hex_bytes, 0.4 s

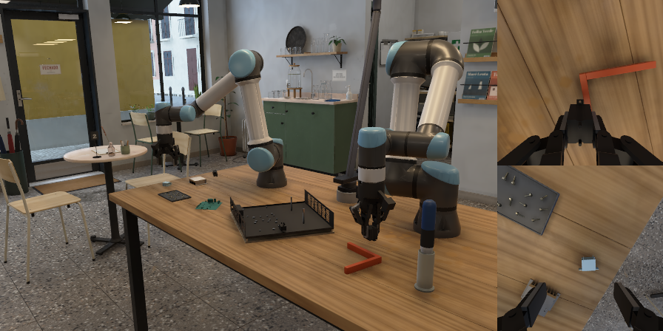R -416 448 2071, 0 100 -1, -90 1 44, 85. L 346 479 1207, 1 100 -1, -94 1 -34, 27. Camera 567, -1 22 97, 100 3 0

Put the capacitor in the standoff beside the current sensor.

6FD8B88F27F28107D2007452AC97FB822805882D0A
